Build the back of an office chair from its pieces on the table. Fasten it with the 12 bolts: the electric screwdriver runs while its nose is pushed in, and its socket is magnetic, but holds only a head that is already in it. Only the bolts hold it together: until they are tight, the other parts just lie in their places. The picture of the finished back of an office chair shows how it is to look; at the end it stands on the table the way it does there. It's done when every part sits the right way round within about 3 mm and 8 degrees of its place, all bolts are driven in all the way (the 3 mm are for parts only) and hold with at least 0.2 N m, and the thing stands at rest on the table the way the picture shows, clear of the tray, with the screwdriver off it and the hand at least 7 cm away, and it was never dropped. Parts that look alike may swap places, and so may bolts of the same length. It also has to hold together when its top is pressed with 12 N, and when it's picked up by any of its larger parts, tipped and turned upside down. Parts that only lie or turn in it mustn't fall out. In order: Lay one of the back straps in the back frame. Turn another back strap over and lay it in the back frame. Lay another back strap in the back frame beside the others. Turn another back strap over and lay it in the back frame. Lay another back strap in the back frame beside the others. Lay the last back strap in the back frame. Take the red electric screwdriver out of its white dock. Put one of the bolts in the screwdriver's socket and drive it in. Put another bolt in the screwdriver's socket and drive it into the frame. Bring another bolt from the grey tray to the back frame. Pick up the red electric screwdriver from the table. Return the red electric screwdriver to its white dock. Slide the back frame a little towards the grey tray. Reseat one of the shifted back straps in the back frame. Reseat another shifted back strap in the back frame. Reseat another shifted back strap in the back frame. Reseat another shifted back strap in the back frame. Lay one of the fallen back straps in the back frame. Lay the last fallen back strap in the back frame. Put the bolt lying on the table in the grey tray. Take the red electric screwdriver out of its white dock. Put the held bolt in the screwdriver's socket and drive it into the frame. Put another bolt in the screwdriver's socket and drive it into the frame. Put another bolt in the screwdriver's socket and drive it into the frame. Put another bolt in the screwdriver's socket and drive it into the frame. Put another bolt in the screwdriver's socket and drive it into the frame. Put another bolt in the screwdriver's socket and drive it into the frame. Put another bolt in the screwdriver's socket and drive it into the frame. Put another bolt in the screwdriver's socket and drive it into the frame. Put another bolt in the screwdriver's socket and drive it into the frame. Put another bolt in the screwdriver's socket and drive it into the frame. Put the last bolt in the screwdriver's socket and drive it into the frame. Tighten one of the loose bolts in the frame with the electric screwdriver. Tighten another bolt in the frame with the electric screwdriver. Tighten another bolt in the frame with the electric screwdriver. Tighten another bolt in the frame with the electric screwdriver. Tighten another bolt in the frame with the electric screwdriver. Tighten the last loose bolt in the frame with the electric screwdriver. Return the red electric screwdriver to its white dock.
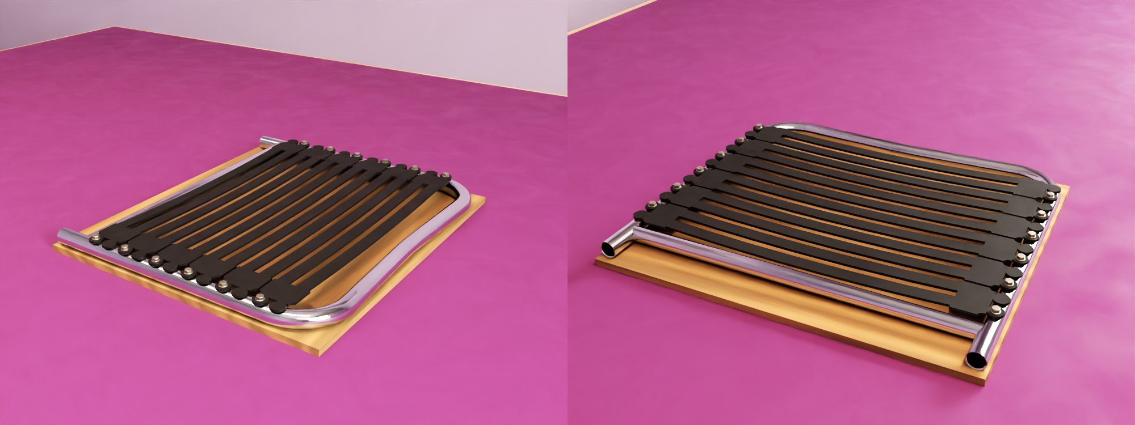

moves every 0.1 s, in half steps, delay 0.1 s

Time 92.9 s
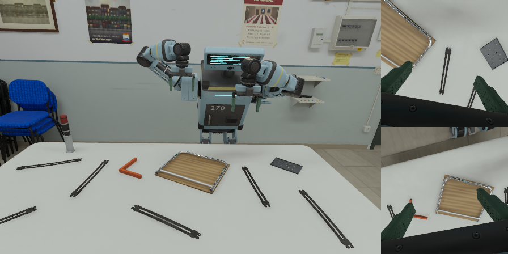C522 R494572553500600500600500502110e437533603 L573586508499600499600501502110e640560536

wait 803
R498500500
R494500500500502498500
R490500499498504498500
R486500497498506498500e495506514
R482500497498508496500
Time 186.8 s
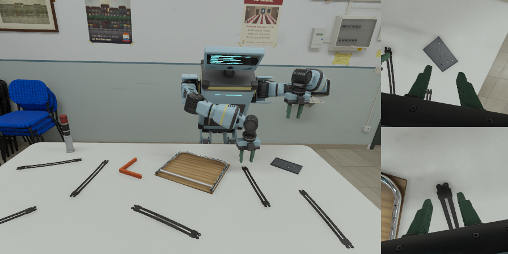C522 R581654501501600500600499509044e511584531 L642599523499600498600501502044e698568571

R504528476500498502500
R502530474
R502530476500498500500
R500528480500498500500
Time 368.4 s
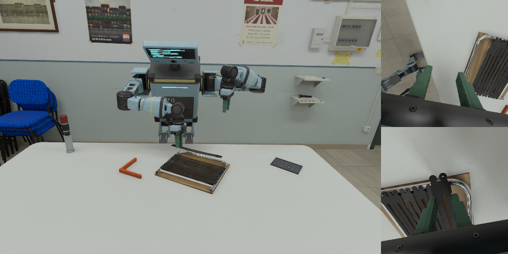C522 R491649532505598482544514589027e413589556 L557599549499600501456501410043e612570596

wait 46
R502502500
R506506498
R514516495
R519524490502500502500
R523530490
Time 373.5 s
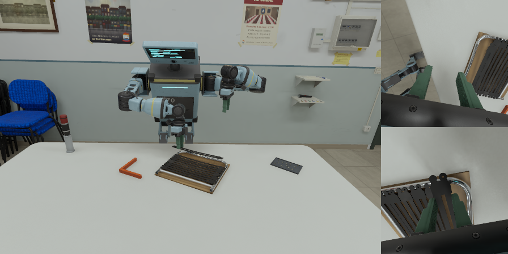C522 R493651531504598483544514589027e415590556 L557599549499600501456501410043e612570596

R525532490500502502500
R523528492
R516522495
R508518497
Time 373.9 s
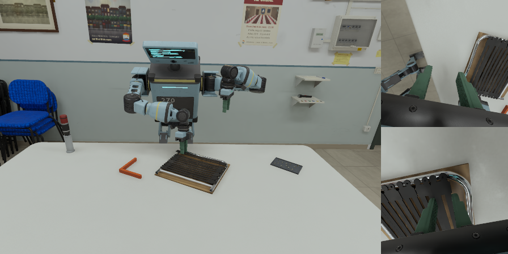C522 R498658529503599483544514589027e422593556 L557599549499600501456501410043e612570596

R506512500
hold
hold
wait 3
R500504500500498502515
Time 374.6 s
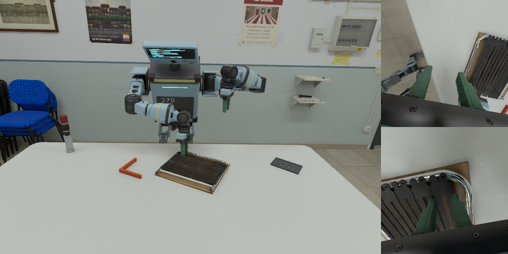C522 R499659529503598483545514588027e424594557 L557599549499600501456501410043e612570596

R500504500500498502506
hold
hold
hold
hold
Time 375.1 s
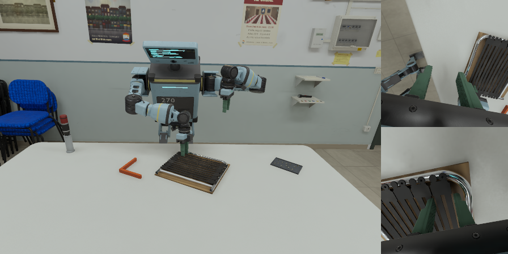C522 R499660529502599483544514589033e424594557 L557599549499600501456500410043e613571596

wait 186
R500498500
R502494500500502500500
R500490498502504500467
R491484493502512498500
R481480483504522496500
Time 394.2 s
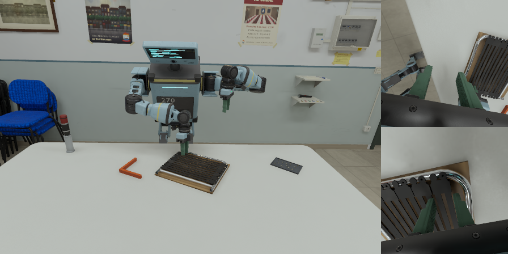C522 R499659529502599484545514588024e424594557 L557599549499600501456501410043e612570596

R472480474506536494500
R463482465506548494500
R454486457507556493500
R450490452509562493500
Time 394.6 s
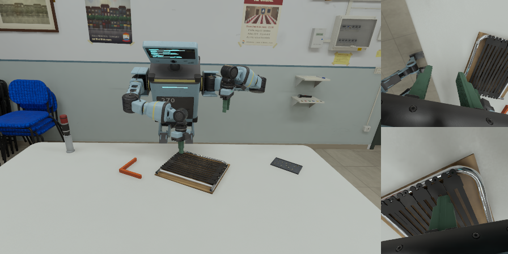C522 R493654523502599486567509574000e420593556 L557599549499600501456500410043e612571596

R446492450509566493500
R444492450507568493500
R444492448508566495500
R446492448508566497500
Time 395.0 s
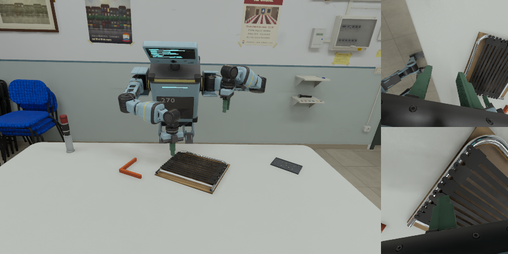C522 R482652512502600492595501533000e415592556 L557599549499600501456500410043e612571596

R446490448508566497500
R446490450506564498500
R452490458506556500500
R463490467506546500500
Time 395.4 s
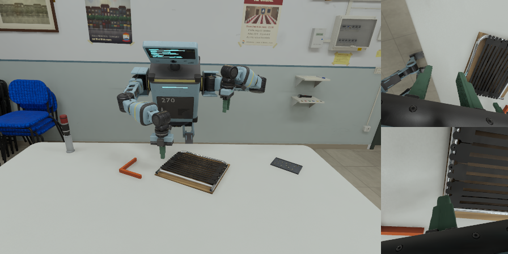C522 R470650500502600497598498483000e414591556 L557599549499600501456500410043e612570596

R476490476504532500500
R485494485502520502500
R491496493500510502500
hold
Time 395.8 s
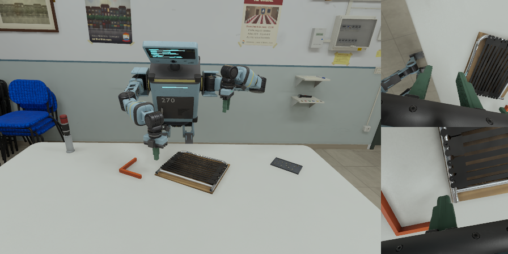C522 R464648494501600501590499457000e417590556 L557599549499600501456501410043e612570596

hold
hold
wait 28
R500502502
R502506504
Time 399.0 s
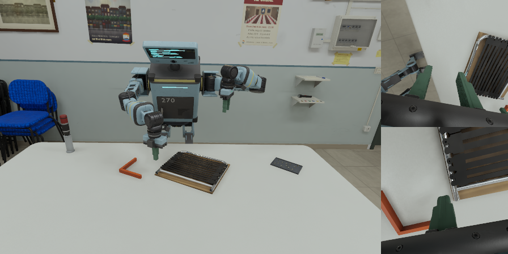C522 R464648494501600501590500456000e417590556 L557599549499600501456501410043e612570596

R503514508
R505524514500502500500
R507532517
R510536519
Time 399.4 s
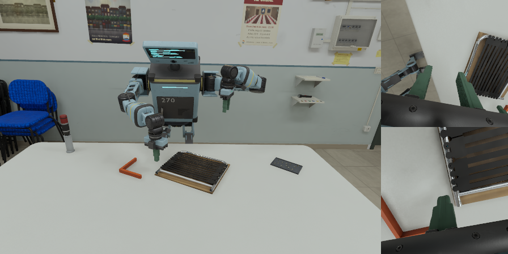C522 R465652497501600501589500455000e416592556 L557599549499600501456501410043e612570596

R509534517
R505528512
R502522506
R502512502
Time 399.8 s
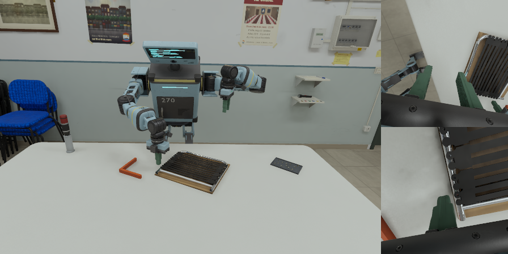C522 R466659500501600501589500455000e415596557 L557599549499600501456501410043e612570596

R500504502
hold
R500500500
hold
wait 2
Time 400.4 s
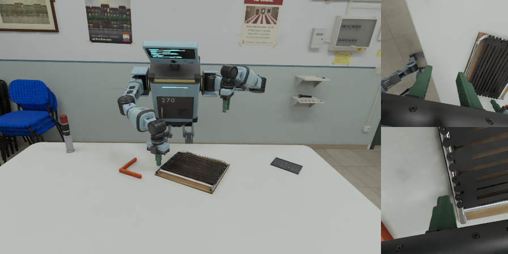C522 R466660500501600501589500455000e415596557 L557599549499600501456501410043e612570596

R500500498
R502500498
R504500498
R504500498
R504500498
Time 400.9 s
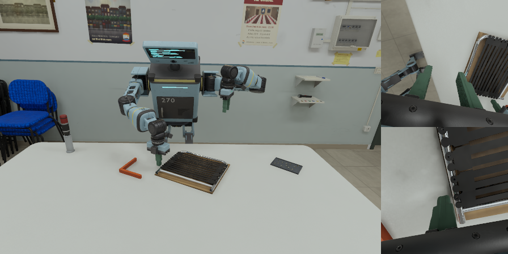C522 R467660499501600501589500455000e415596557 L557599549499600501456501410043e612570596

R504500498
R504500498
R504500498
R504500498
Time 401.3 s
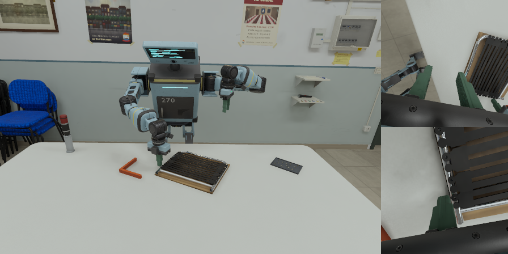C522 R468660499501600501589500455000e417596557 L557599549499600501456501410043e612570596

R504500498
hold
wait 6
R500498500
R500494500
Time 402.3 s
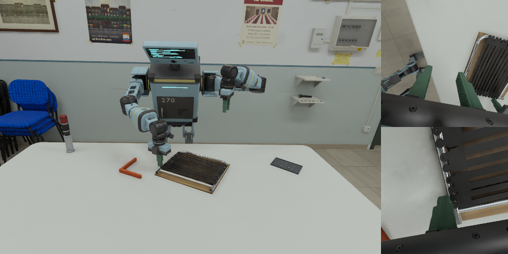C522 R468660499501600501589500455000e418596557 L557599549499600501456501410043e612570596

R500490500
R500480500
R500468502
R500456500
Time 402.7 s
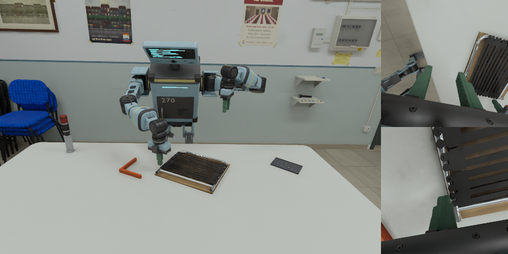C522 R468658499501600501589500455000e417595557 L557599549499600501456501410043e612571596

R500452498
R500454498500500502500
R500460500
R500468500
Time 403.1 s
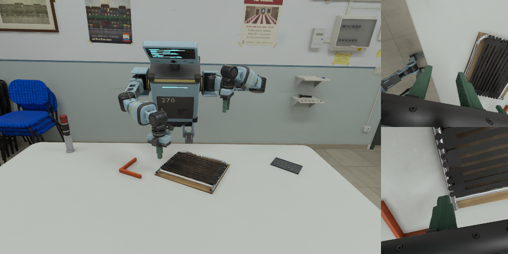C522 R468648499500600500589500455000e416590556 L557599549499600501456501410043e612570596

R500480500
R500490500
hold
hold
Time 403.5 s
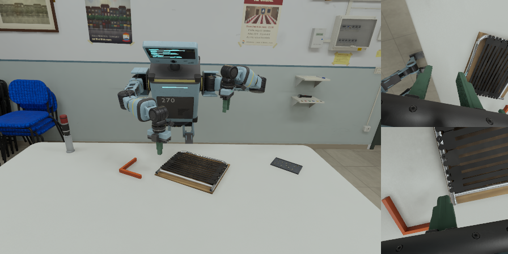C522 R468643499500600501589500455000e416587556 L557599549499600501456501410043e612570596

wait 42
R502500498496506500500
R502502494492514503500
R503506486486522505500
R506506479481532508500
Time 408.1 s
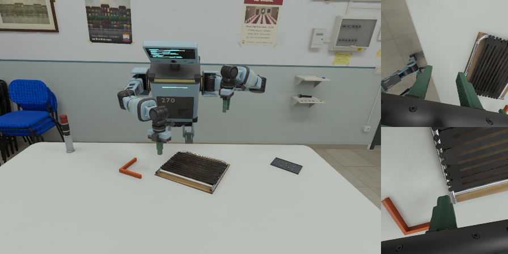C522 R469643498499600498587500451000e416587556 L557599549499600501456501410043e612570596

R506508475473542508500
R506510473466548507500
R506510471462550505500
R506508471462550501500
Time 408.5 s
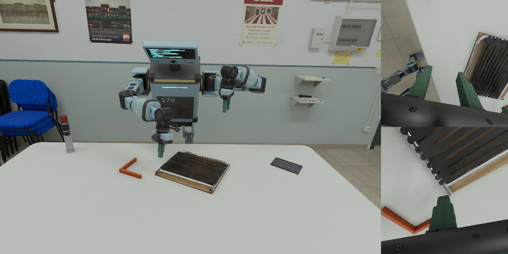C522 R470645492490597480568492428000e418588556 L557599549499600501456501410043e612570596

R506506475466542499500
R506506479470534498500
R505502486478524498500
R501500492486514497500
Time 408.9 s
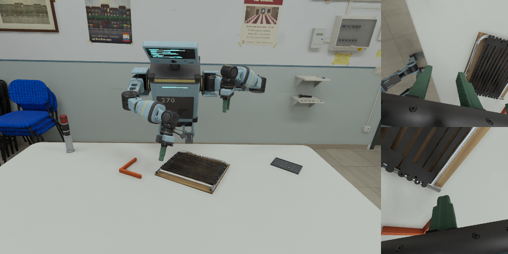C522 R471646487480589460542471414000e421589556 L557599549499600501456501410043e612570596

R500500496494508498500
R500500498
hold
hold
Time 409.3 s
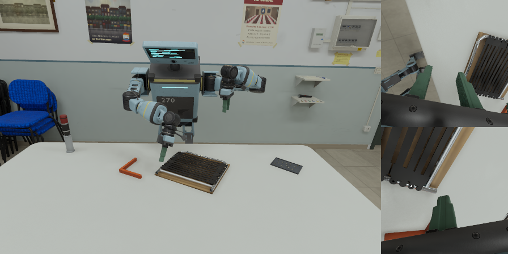C522 R471646486478587456535465413000e422589556 L557599549499600501456501410043e612570596

hold
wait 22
R502504500
R506510500
R510520501
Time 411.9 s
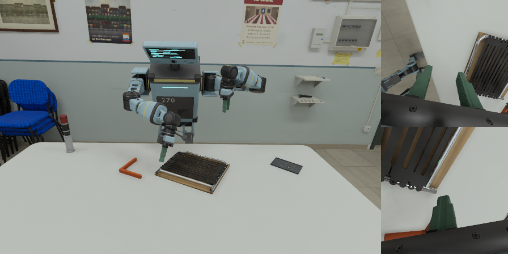C522 R472647485478587456535465413000e422589556 L557599549499600501456501410043e612570596

R512528505
R516532505500498502500
R520536502
R518532501
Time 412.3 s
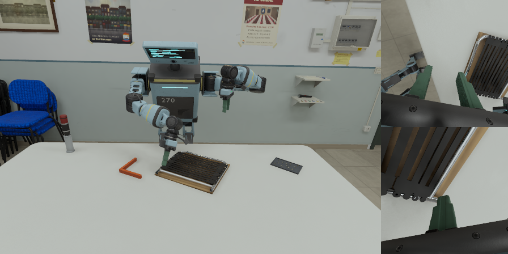C522 R475653486477587456536466413000e425592557 L557599549499600501456501410043e612570596

R514526501
R506516502
R502508502
hold
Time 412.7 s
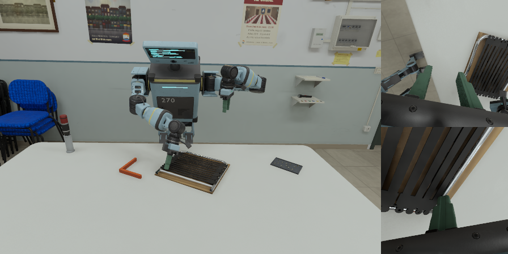C522 R477658486477587456536466413000e430595558 L557599549499600501456501410043e612570596

hold
R500502502
hold
hold
R500502500500500500500
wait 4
R500502502
R500502504
R502502504
